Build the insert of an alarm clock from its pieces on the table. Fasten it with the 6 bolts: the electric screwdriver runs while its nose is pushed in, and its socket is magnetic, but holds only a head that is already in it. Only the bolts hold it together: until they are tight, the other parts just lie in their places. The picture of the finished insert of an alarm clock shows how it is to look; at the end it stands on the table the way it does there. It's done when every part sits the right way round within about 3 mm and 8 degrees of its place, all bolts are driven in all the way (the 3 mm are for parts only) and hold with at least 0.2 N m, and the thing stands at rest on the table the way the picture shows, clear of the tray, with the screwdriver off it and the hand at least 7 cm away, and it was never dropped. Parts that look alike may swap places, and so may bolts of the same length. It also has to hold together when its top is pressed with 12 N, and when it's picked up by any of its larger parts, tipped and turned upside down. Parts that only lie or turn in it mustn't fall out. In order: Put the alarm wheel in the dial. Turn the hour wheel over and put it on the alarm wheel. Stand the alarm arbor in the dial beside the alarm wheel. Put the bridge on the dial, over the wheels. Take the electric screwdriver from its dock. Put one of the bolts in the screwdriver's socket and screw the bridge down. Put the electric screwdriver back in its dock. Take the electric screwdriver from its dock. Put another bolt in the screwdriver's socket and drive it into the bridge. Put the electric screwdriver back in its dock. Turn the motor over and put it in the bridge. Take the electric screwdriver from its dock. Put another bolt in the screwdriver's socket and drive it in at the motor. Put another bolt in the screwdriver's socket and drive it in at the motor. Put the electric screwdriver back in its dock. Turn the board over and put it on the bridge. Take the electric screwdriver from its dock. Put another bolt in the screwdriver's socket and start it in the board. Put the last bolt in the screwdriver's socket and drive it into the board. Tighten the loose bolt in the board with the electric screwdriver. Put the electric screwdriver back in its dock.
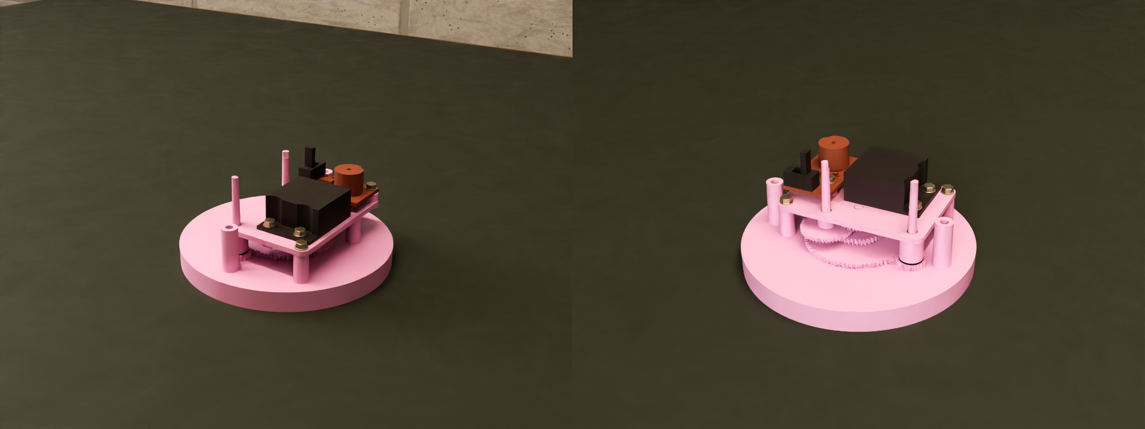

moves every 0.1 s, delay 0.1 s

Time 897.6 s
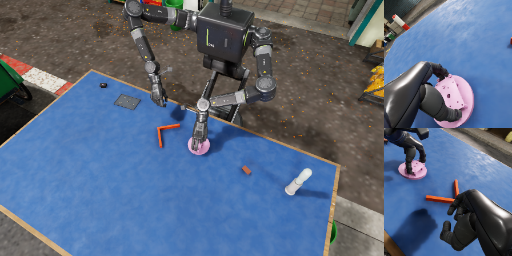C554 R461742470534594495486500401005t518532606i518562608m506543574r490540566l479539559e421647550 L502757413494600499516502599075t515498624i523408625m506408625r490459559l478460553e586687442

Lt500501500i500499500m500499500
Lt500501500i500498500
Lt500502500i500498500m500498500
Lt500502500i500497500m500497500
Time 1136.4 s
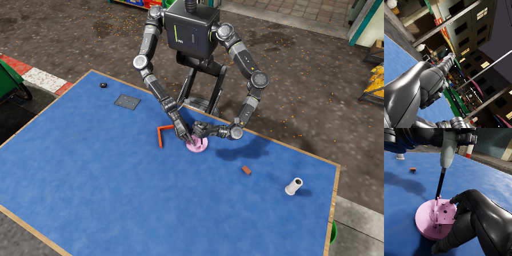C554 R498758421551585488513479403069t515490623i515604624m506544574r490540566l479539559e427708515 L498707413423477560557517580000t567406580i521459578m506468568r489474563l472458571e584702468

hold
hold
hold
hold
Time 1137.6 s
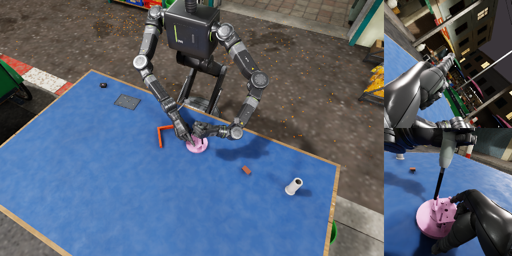C554 R498758421551585488513479403070t515490623i515605624m506544574r490540566l479539559e427708515 L498707413423477560557516580000t566405579i521458578m505469567r489475562l472458571e584702468

Lm500499495r499496494
hold
hold
hold
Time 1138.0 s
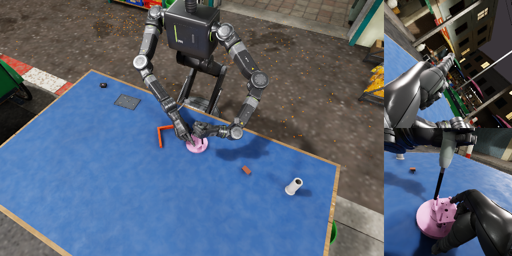C554 R498758421551585488513479403070t515490623i515605624m506544574r490540566l479539559e427708515 L498707413423477559557516580000t566405579i521459578m506470567r489475562l472458571e584702468

hold
hold
hold
hold
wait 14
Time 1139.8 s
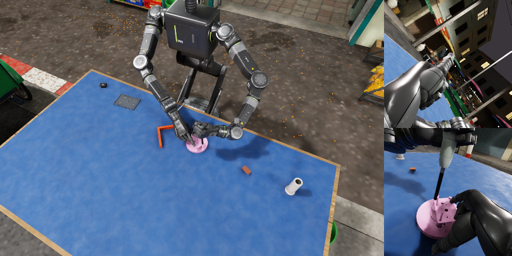C554 R498758421551585488513479403070t515490623i515605624m506544574r490540566l479539559e427708515 L498707413423477559557516580000t566405579i521459578m506470567r489475562l472458571e584702468

hold
hold
hold
hold
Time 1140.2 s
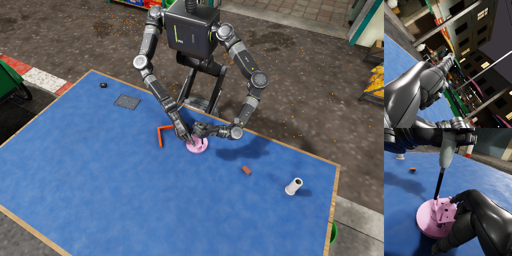C554 R498758421551585488513479403070t515490623i515605624m506544574r490540566l479539559e427708515 L498707413423477559557516580000t566405579i521459578m506470567r489475562l472458571e584702468

hold
hold
hold
hold
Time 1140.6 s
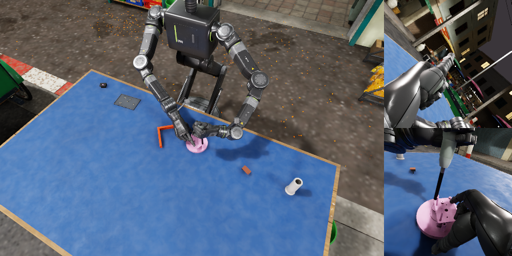C554 R498758421551585488513479403070t515490623i515605624m506544574r490540566l479539559e427708515 L498707413423477559557516580000t566405579i521459578m506470567r489475562l472458571e584702468

hold
R500495501
R500490501
R500486500
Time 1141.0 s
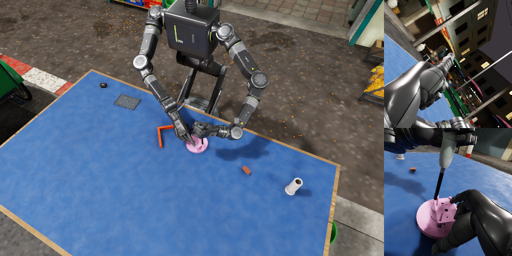C554 R498757421551585488513479403070t515490623i515604624m506544574r490540566l479539559e427707515 L498707413423477559557516580000t566405579i521459578m506470567r489475562l472458571e584702468

R500486501
R500490501
hold
hold
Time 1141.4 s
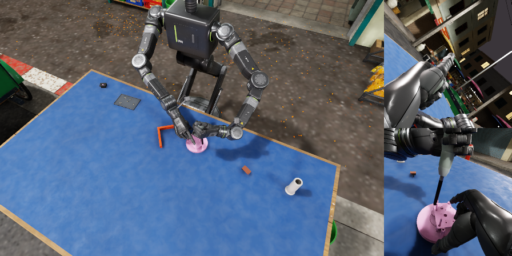C554 R498753421551585488513479403070t515490623i515604624m506544574r490540566l479539559e426705514 L498707413423477559557516580000t566405579i521459578m506470567r489475562l472458571e584702468

hold
hold
hold
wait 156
L501500502
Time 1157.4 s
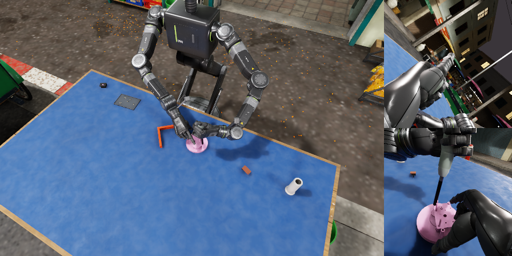C554 R498753421551585488513479403070t515490623i515604624m506544574r490540566l479539559e426705514 L498707413423477560557516580000t566405579i521459578m506470567r489475562l472458571e584702468

L503500503497500501500
L504499505496500502500
L504499505496500502500
L504499505496500502500
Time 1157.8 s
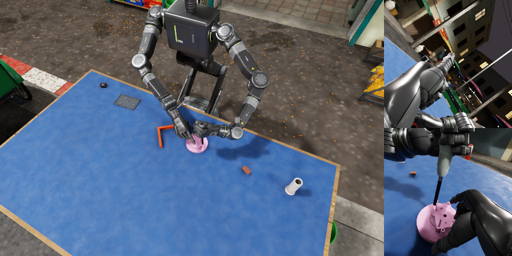C554 R498753421551585488513479403070t515490623i515604624m506544574r490540566l479539559e426705514 L500706414423477560557520580000t566405579i521459578m506470567r489475562l472458571e585702469

L504500506496500502500
L504500506496500502500
L504499506496500502500
L504499506496500502500
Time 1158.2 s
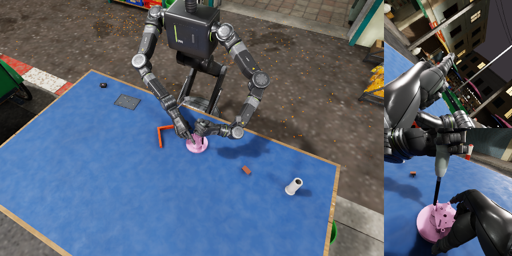C554 R498753421551585488513479403070t515490623i515604624m506544574r490540566l479539559e426705514 L501706416424477561556524579000t566405579i521459578m506470567r489475562l472458571e586703470

L504499506496500502500
L504498505496500501500
hold
L501498502
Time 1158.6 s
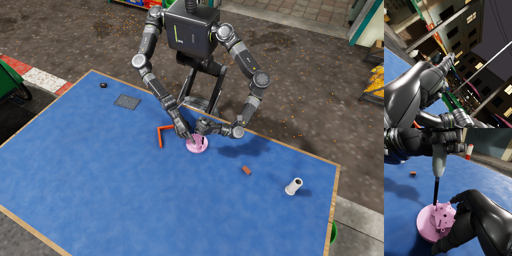C554 R498753421551585488513479403070t515490623i515604624m506544574r490540566l479539559e426705514 L503706418424478561555528578000t566405579i521459578m506470567r489475561l472458571e588703471

hold
hold
hold
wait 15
Lr500497494
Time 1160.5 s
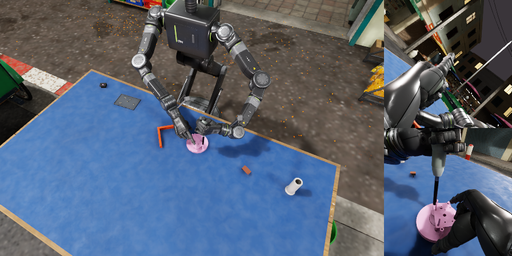C554 R498753421551585488513479403070t515490623i515604624m506544574r490540566l479539559e426705514 L503706418424477561555528578000t566405579i521459578m506470566r489475561l472458571e588703471

hold
Li500501496
hold
hold
Lm500499495
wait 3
